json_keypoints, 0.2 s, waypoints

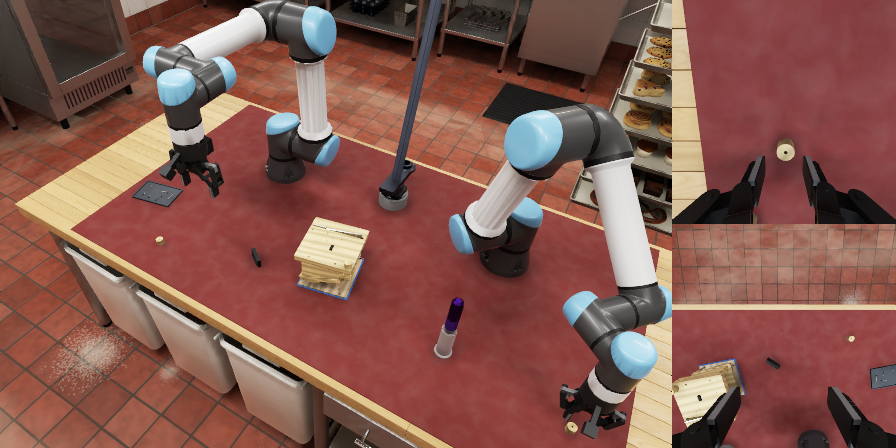R 590 -279 360, -1 0 -100, 0 -100 0, 85. L 507 721 63, 0 0 -100, 0 -100 0, 40. Camera 1221 484 1143, -62 -36 -70, -52 86 2
{"right": {"points": [590.9, -279.4, 479.8, 590.0, -226.8, 359.8, 590.0, -332.1, 359.8]}, "left": {"points": [506.8, 721.0, 182.8, 507.2, 691.1, 62.7, 507.2, 751.5, 62.8]}}

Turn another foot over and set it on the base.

{"right": {"points": [591.0, -279.4, 479.8, 590.0, -226.9, 359.8, 590.0, -332.1, 359.8]}, "left": {"points": [506.3, 721.5, 183.1, 507.3, 690.8, 63.3, 507.3, 751.2, 63.0]}}
